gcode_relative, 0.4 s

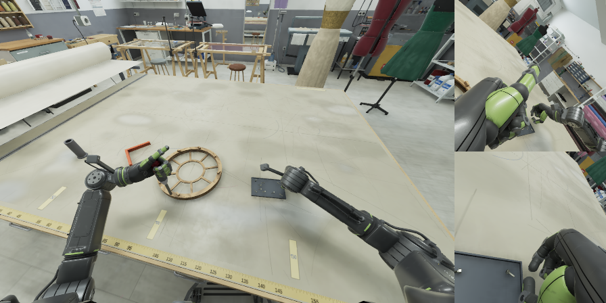R 479 -256 785, 6 -4 -100, 85 -51 7, 1, tips 18 35 106, 18 59 108, 7 43 74, -10 40 66, -21 39 60. L 400 178 971, -37 -93 -3, -93 37 -5, 0, tips 65 -95 79, 22 -34 67, 5 -32 68, -11 -32 68, -29 -45 76. Base. Head 0 45. Camera 101 -1 1365, 71 0 -71, 0 -100 0

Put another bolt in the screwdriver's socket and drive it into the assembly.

T1 G91 G1 X0.0 Y0.0 Z0.0 A0.0 B0.0 C0.0 S1.1
T2 G91 G1 X-0.2 Y0.0 Z0.5
